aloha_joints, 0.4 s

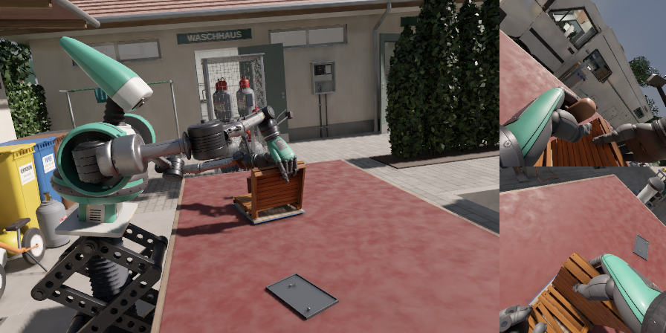R joints 106 7 -88 65 72 -96 124, 629 19 170, 4 37 -93, 43 -85 -32, 0, tips 22 42 125, 20 64 122, 3 49 125, -13 55 121, -28 103 103. L joints 40 44 -31 98 103 -15 39, 641 114 198, 23 -97 0, -97 -23 -1, 16, tips 15 -32 124, 21 -63 126, 4 -63 125, -13 -63 121, -28 -66 109. Torso joints 180. Base. Camera 359 -1144 481, 12 97 -22, 99 -14 -9
[0.694, 0.767, -0.546, 1.704, 1.800, -0.258, 0.677, 0.17, 0.015, -0.032, 0.124, 0.021, -0.063, 0.126, 0.004, -0.063, 0.125, -0.013, -0.063, 0.121, -0.028, -0.066, 0.109, 1.854, 0.130, -1.531, 1.127, 1.249, -1.668, 2.169, 0.00, 0.022, 0.042, 0.125, 0.020, 0.064, 0.122, 0.003, 0.049, 0.125, -0.013, 0.055, 0.121, -0.028, 0.103, 0.103, 0.180, 0.000, 0.000, 0.000]

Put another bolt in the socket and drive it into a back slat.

[0.694, 0.771, -0.548, 1.705, 1.797, -0.255, 0.684, 0.17, 0.015, -0.031, 0.124, 0.021, -0.062, 0.125, 0.004, -0.063, 0.125, -0.013, -0.063, 0.121, -0.028, -0.065, 0.109, 1.864, 0.095, -1.556, 1.101, 1.229, -1.693, 2.176, 0.00, 0.022, 0.088, 0.097, 0.020, 0.055, 0.120, 0.006, 0.034, 0.117, -0.012, 0.052, 0.120, -0.028, 0.103, 0.103, 0.180, 0.000, 0.000, 0.000]
